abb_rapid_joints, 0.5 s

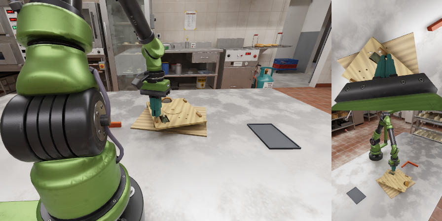R joints -7 23 -26 118 2 49 -18, 345 -101 63, 0 -1 -100, 40 92 -1, 5. Camera -174 -122 314, 90 -2 -43, -3 -100 -1
MoveAbsJ [-6.8,22.6,-26.4,118.4,1.6,48.8,-17.8], vmax, fine, tool0;
g_MoveTo 4.8;

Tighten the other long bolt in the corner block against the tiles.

MoveAbsJ [-13.3,24.0,-34.5,118.7,6.2,49.9,12.2], vmax, fine, tool0;
g_MoveTo 5.8;
